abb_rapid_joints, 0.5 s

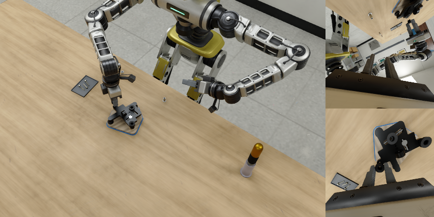R joints 80 13 -83 71 -100 91 -92, 511 -34 85, 0 0 -100, 51 86 0, 25. L joints 60 93 -79 123 -22 56 -137, 299 199 183, 0 -94 -34, 77 -22 60, 29. Torso joints 344. Base. Camera 1108 647 1228, -49 -34 -80, -60 80 2
T_ROB_R: MoveAbsJ [80.2,12.6,-83.0,71.1,-100.5,91.4,-92.0], vmax, fine, tool0;
T_ROB_R: g_MoveTo 25.1;
T_ROB_L: MoveAbsJ [59.8,93.3,-78.6,123.1,-22.2,55.7,-136.7], vmax, fine, tool0;
T_ROB_L: g_MoveTo 29.4;
Set_torso [343.5];
Set_base [0.0,0.0,0.0];

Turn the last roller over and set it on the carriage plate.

T_ROB_R: MoveAbsJ [78.9,12.5,-83.9,70.5,-101.4,89.8,-92.3], vmax, fine, tool0;
T_ROB_R: g_MoveTo 17.2;
Set_base [0.0,-0.1,0.0];
